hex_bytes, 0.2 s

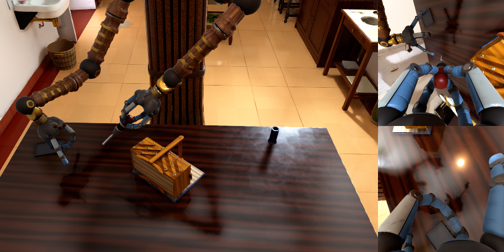R -564 1117 1106, 50 87 -3, -84 48 -27, 0, tips 0 -7 162, 138 0 164, 0 7 162, -138 0 164. L -256 914 1067, -72 67 -20, 44 66 61, 28, tips 0 23 177, 22 0 177, 1 -24 178, -24 0 178. Base. Camera 1982, 1 66 75, 100 -2 0

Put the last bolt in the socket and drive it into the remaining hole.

8BC7488138CC869557FFF8008008008008008008008008008008008008247DD84380D8117F0EF6800800800800800800800800800800800800800800800
